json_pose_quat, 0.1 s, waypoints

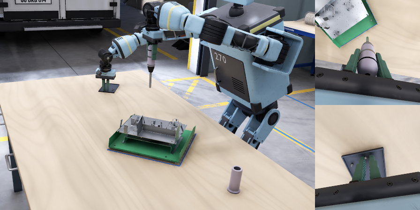R 544 -548 776, -4 -6 -100, 84 -54 0, 11. L 498 -60 1107, -2 0 -100, 1 -100 0, 36. Base. Camera 1226 1378 1546, -44 -81 -39, -89 45 6
{"right": {"position": [0.544, -0.548, 0.776], "rotation": [0.019, 0.878, 0.478, -0.032], "gripper": 0.011}, "left": {"position": [0.498, -0.060, 1.107], "rotation": [0.002, -1.000, -0.007, 0.010], "gripper": 0.036}, "base": [0.000, 0.000, 0.000]}

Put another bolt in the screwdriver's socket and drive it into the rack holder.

{"right": {"position": [0.544, -0.548, 0.779], "rotation": [0.015, 0.879, 0.475, -0.034], "gripper": 0.008}, "left": {"position": [0.497, -0.060, 1.108], "rotation": [0.000, -1.000, -0.006, 0.012], "gripper": 0.000}}
